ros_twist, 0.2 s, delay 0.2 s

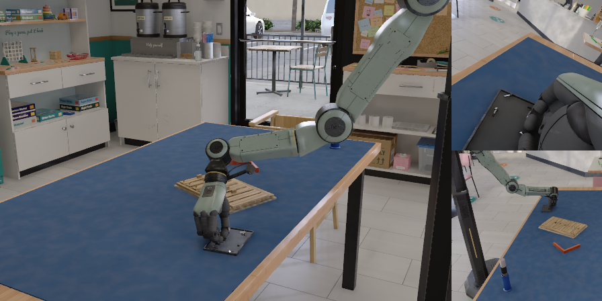R 614 24 1, -17 18 -97, 54 84 6, 0, tips 22 44 128, 24 70 131, 8 53 89, -13 48 79. Base. Camera 757 1294 637, -12 -95 -28, -99 12 -1

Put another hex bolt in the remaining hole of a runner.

twist: {linear: {x: -0.002, y: 0.001, z: 0.008}, angular: {x: 0.00, y: 0.00, z: 0.00}}
gripper: {position: 0.000}
thumb: {thumb_x: 0.000, thumb_y: 0.000, thumb_z: 0.000}
index: {index_x: 0.000, index_y: 0.000, index_z: 0.000}
middle: {middle_x: 0.000, middle_y: 0.000, middle_z: 0.000}
ring: {ring_x: 0.000, ring_y: 0.000, ring_z: 0.000}
cmd_vel: {linear: {x: 0.000, y: 0.000}, angular: {z: 0.00}}
